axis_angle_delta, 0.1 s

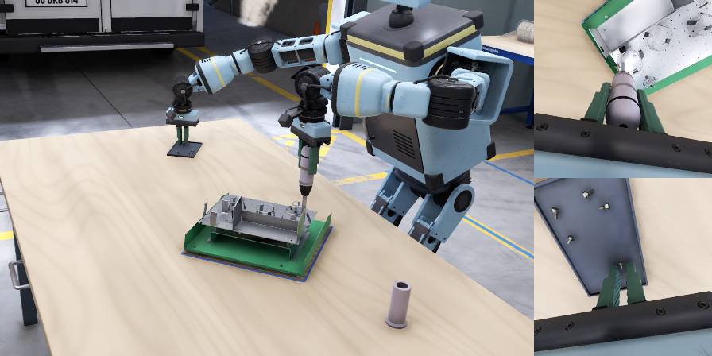R 502 -630 776, -4 -5 -100, 82 -57 0, 11. L 480 201 997, -2 0 -100, 1 -100 0, 36. Base. Camera 1226 1378 1546, -44 -81 -39, -89 45 6

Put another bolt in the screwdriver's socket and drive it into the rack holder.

right position: 0.0 0.0 -0.1; rotation: -0.97 -0.21 0.12 0.1; gripper: 0.7
left position: 0.0 0.0 0.0; gripper: 0.0
